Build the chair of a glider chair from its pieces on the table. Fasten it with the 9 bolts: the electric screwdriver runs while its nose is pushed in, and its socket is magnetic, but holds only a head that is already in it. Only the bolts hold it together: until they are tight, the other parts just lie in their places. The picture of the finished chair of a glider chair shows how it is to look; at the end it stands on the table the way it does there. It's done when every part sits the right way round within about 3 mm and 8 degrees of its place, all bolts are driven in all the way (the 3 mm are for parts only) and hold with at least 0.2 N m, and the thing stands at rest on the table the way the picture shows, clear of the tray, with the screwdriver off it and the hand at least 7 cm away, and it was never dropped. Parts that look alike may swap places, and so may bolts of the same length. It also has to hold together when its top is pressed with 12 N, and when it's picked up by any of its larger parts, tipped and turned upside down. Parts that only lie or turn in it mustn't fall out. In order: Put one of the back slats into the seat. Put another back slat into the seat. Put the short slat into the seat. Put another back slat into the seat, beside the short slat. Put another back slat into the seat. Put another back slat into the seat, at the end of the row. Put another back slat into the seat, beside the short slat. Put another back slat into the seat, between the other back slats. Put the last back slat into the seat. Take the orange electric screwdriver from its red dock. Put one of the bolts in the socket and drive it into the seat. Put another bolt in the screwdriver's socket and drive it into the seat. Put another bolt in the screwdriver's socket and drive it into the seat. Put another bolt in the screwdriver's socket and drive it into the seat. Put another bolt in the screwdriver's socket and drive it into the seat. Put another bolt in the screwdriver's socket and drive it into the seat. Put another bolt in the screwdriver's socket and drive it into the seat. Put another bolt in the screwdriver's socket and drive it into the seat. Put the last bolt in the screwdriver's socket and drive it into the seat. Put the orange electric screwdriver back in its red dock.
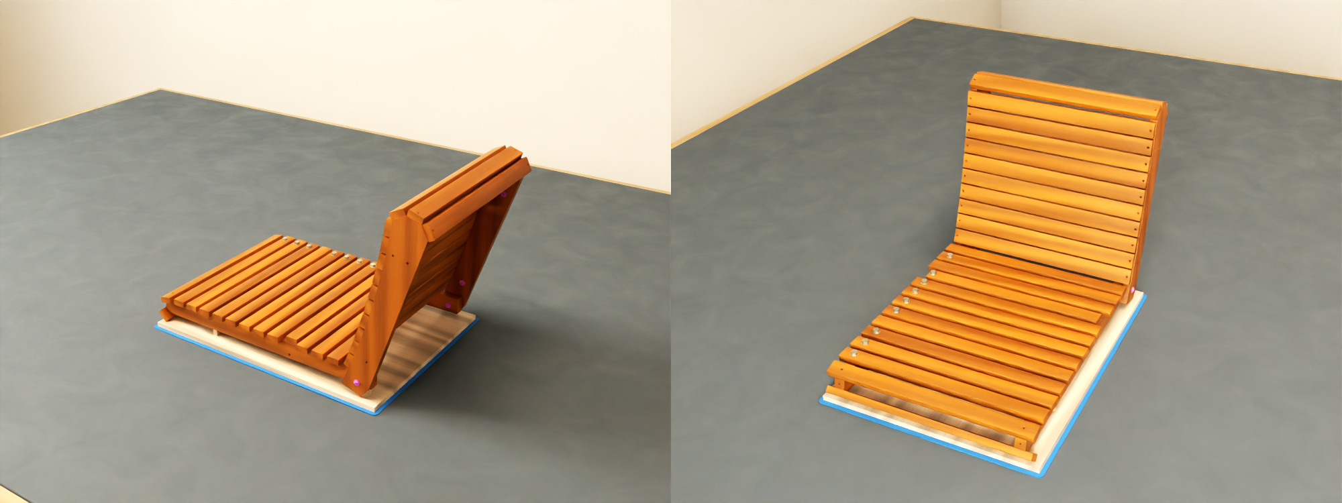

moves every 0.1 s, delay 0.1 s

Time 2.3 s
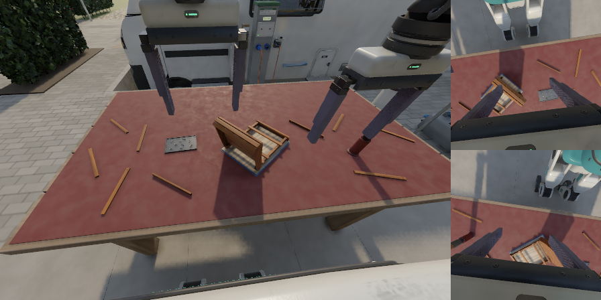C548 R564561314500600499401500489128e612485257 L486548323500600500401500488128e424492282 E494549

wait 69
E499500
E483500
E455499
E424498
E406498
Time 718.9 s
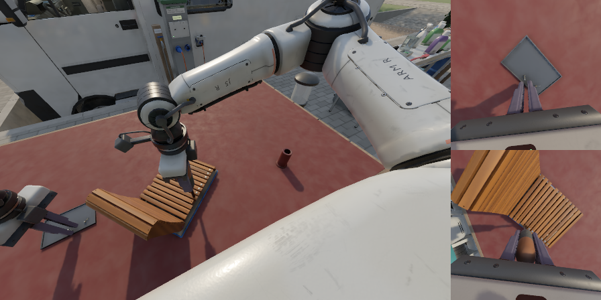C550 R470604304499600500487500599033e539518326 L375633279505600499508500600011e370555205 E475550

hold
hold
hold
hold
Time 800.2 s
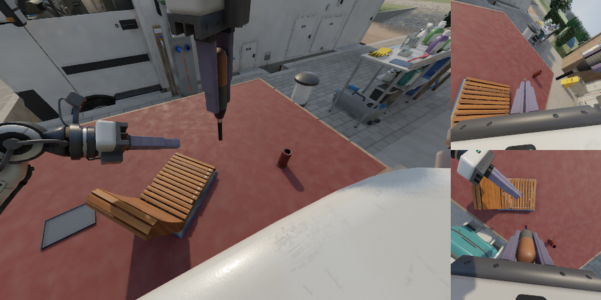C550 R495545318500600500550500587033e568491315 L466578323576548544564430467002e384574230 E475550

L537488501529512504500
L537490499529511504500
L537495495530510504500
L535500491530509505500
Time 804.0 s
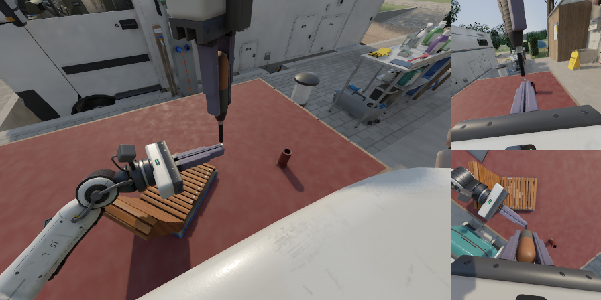C550 R495547317500600501550500587033e569492315 L495578317585516550551500414002e398592224 E475550

R501504498
R501502499
R500502500
R500501500
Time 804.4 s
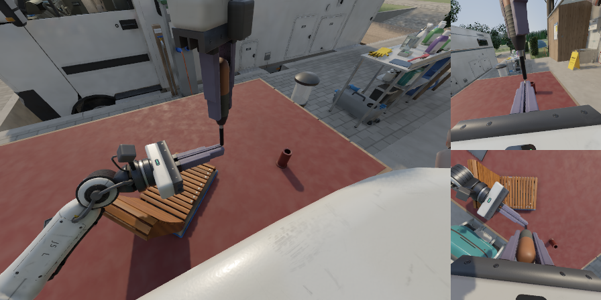C550 R495548316500600500550500587033e569492315 L495578317585516550551500414002e398592224 E475550

hold
hold
hold
R500500500
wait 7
R500500500500497500500
R500500500500490500500e501500499
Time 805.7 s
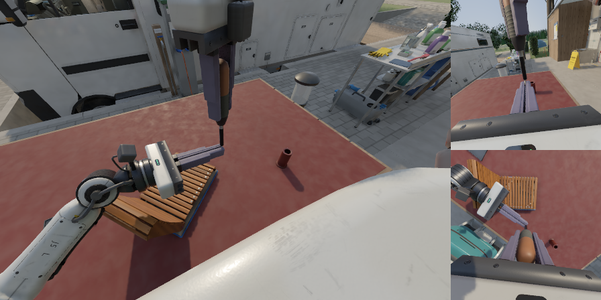C550 R495549316500600500550500587033e569493315 L495578317585516550551500414002e398592224 E475550

R501500501500484500500
R500499500500482500500
R500499500500483500500
R500500500500483500500
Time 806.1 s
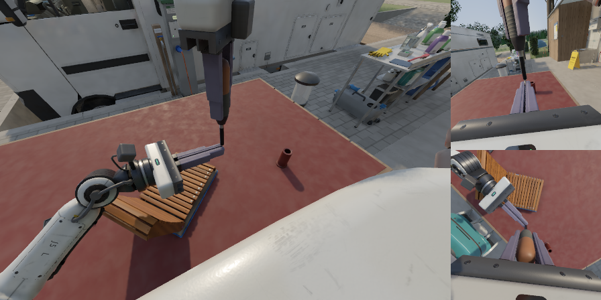C550 R496548317500600500528500596033e569494316 L495578317585516550551500414002e398592224 E475550

R500500500500483500500
R500500499500482500500
R500500499500482500500
R500500500499483500500
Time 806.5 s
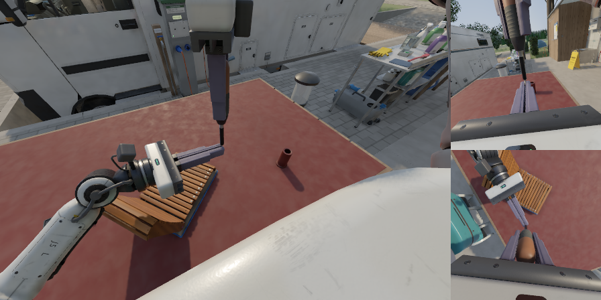C550 R495548317500600501502499600033e569496317 L495578317585516550550500414002e398592224 E475550

R500500500499483500500
R500500499500483500500e500501501
R500500499500483500500
R500500499500483500500
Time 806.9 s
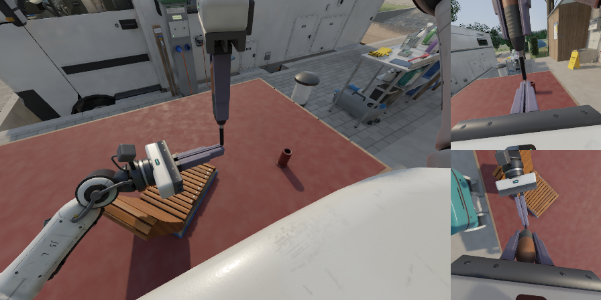C550 R495548317500600500479500598033e568497318 L495578317585516550550500414002e398592224 E475550

R500500500500482500500
R500500500500482500500
R500500500500483500500
R500500499500483499500
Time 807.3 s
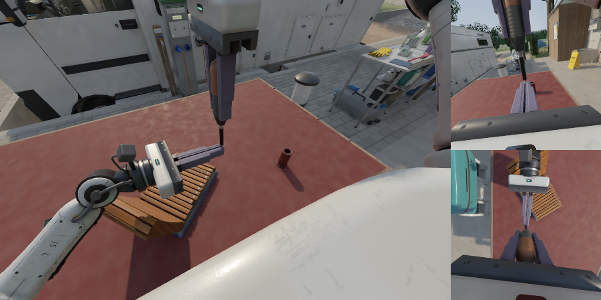C550 R495548317499600500451499587033e568499320 L495578317585516550551500414002e398592224 E475550

R500500499500483499500
R500499499500483500500
R501499500499489500500
R500499500499500500500e501498498
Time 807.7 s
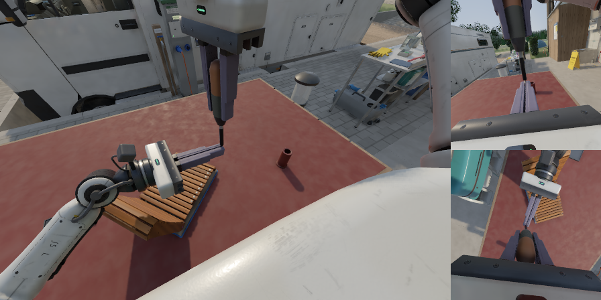C550 R495549317500600500431499572033e567501321 L495578317585516550550500414002e398592224 E475550

R500499500500506500500
hold
R500498499
hold
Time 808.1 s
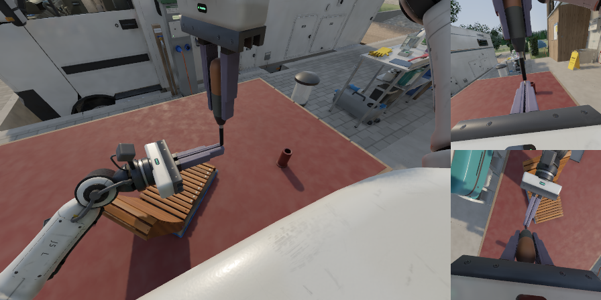C550 R495548317500600500434499575033e568500320 L495577317585516550550500414002e398592224 E475550

hold
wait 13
L500501500500500500514
L500501500500500500508
hold
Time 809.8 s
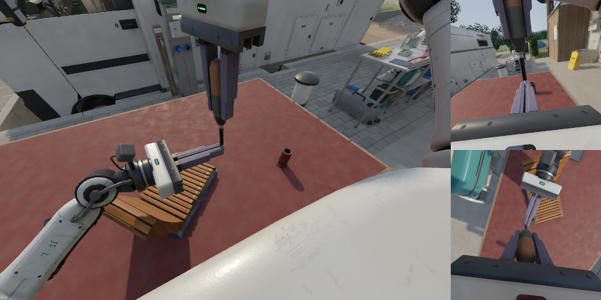C550 R495548317500600500434499575033e568500320 L495577317585515550550500414002e398592224 E475550

hold
hold
R500498500 L499499499
R500496500 L496498498
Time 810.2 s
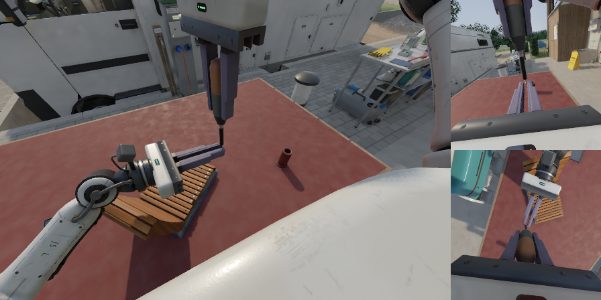C550 R495548317500600500434500575033e568499320 L495578317585515550550500414010e398592224 E475550

R500494500 L490495494496500501500
R499493499 L483492490491499502505
R495495496500502500500 L472490486485497502500
R491499494500504500500 L463490482479496503510
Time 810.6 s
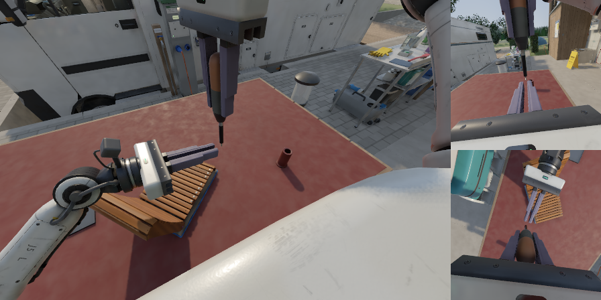C550 R495546316500600500435500576033e567499319 L489575314584522549552493415010e394589223 E475550

R487507490500505500500 L456493478474494504500
R484515486500507500500 L453496476472492504514
R483521485500508500500 L451499475472490505500
R483523486500509500500 L450501476472489506504
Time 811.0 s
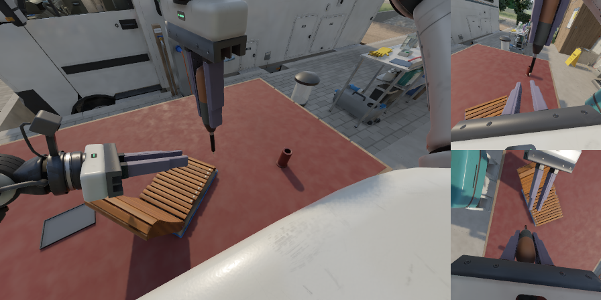C550 R488552311500600500443500582033e561498320 L467573303576548545564462433024e378572215 E475550

R484525486500509500500 L449501477473487506500
R484527486500509500500e485502502 L449501477474486506503
R484527486500509501500 L448501476475485507500
R485526487500509501500 L448502476476484508500
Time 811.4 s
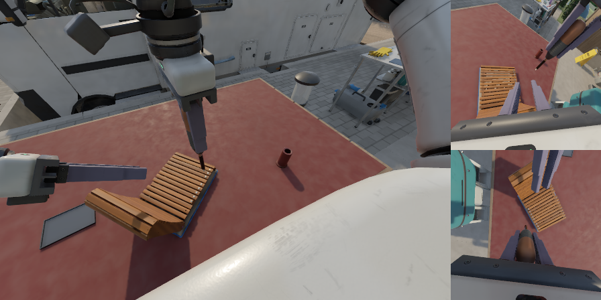C550 R482562306500600500454500589033e555499321 L448573294564567538577449461031e373561209 E475550

R485526488500509500500 L448503476477482508500
R484527487499509500500 L448503475478481509500
R484527487500509500500 L448504474479480509500
R486527487500509500500 L447504475480479510504
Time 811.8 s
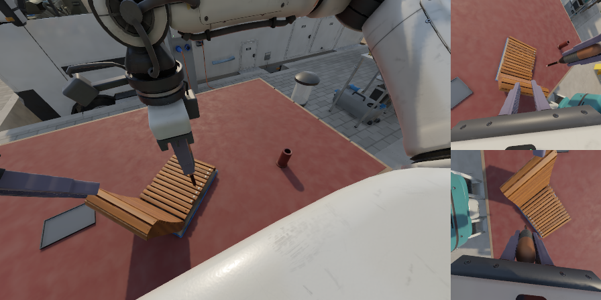C550 R475575300500600500466500594033e547502322 L425574283545585527588453501031e369551203 E475550

R487527488500509501500e481505500 L447503475481479511500
R488528489500509501500 L447502475482478512500
R489528490500508500500 L447503475484477513500
R490526491500507500500 L447504475486478514500
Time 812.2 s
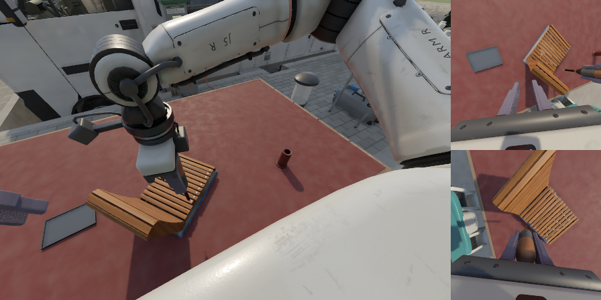C550 R469588295500600501480500598033e538505322 L402576272524596514587473541035e368544198 E475550

R492520494500505501500 L451502476488480513500e499489492
R496515496500504501500e493505499 L459500479490482511500
R499508499500502500500 L471499486493487509500
R499502500 L483500492496492506503
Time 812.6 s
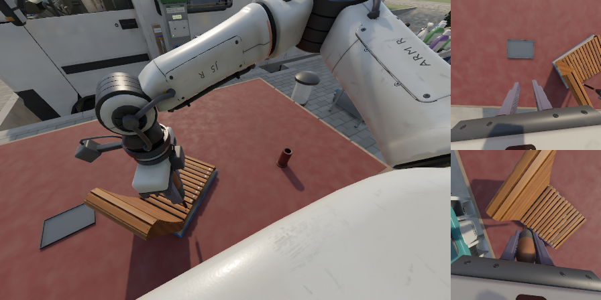C550 R467596292500600501487499599033e532509322 L382576262503600501573497568035e368539194 E475550

L492502496
hold
hold
L501500500500500501503
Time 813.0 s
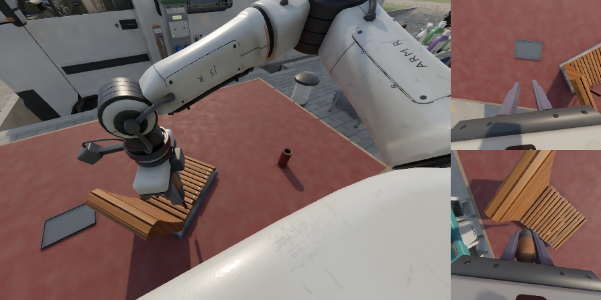C550 R467597293500600500487500599033e532509322 L380576261501600500571500571038e368539193 E475550

L501500500500500500494
L500499500500500500500
hold
hold
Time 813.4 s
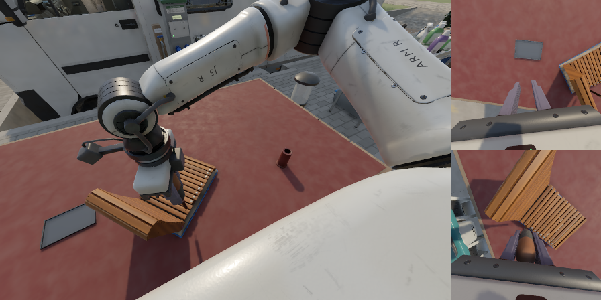C550 R467597293500600500487500599033e532509322 L380576261500600500571500571032e368539193 E475550

hold
hold
hold
hold
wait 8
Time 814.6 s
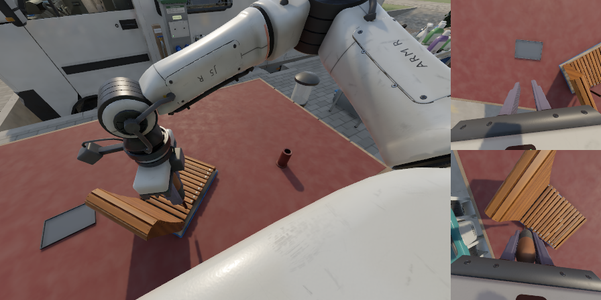C550 R467597293500600500487500599033e532509322 L380576261500600500571500571032e368539193 E475550

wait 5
R500500500
R497504500
R495508499
R496507499
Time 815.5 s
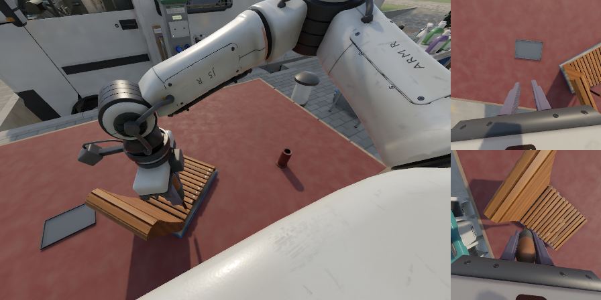C550 R466598292500600500487500599033e532510322 L380576261500600500571500571032e368539193 E475550

R498504500
R499503501
R500503500
R500503500
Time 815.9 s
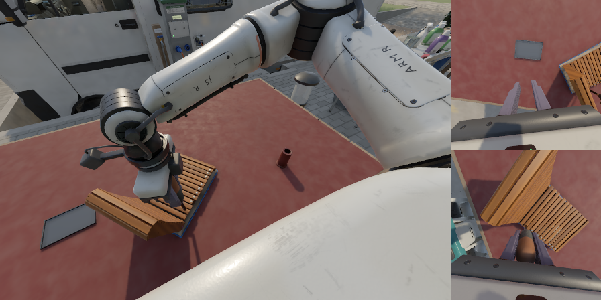C550 R465601293500600500487500599033e530511322 L380576261500600500571500571032e368539193 E475550

R501502500
hold
R500500500
hold
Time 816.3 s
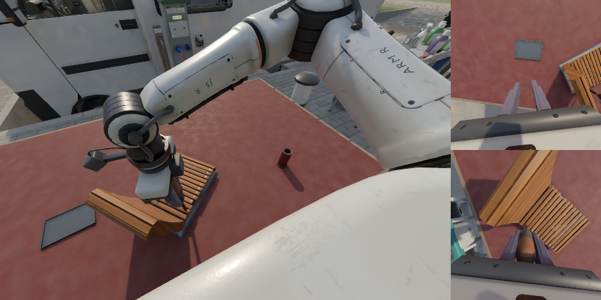C550 R465602292500600500487500599033e530512322 L380576261500600500571500571032e368539193 E475550

hold
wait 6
R500498499
R500499499
R501501499
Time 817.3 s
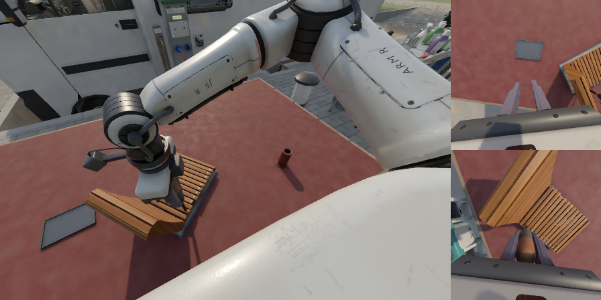C550 R465602292500600500487500599033e530512322 L380576261500600500571500571032e368539193 E475550

R501503500
R501504501
R501505500
R501506500
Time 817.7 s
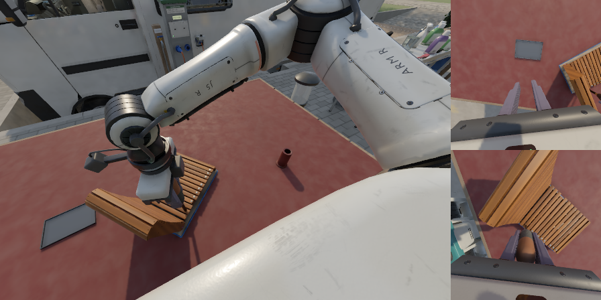C550 R465602292499600500487500599033e530512322 L380576261500600500571500571032e368539193 E475550

R501505500
R501505500
hold
R501504501
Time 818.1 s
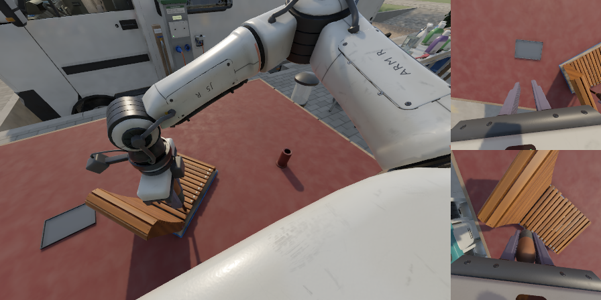C550 R465603292499600500487500599033e530513322 L380576261500600500571500571032e368539193 E475550

R502504501
hold
L500500501
R501504499
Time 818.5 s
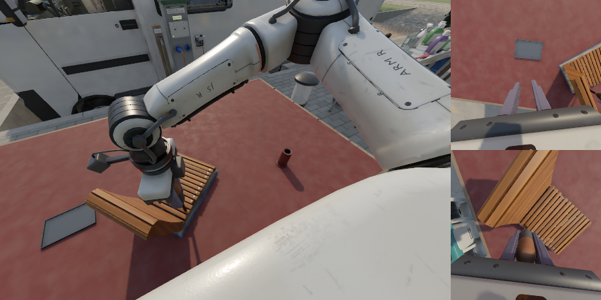C550 R465603293499600500487500599033e530513322 L380576261500600500571500571032e368539194 E475550

R501505499
hold
R501504499
hold
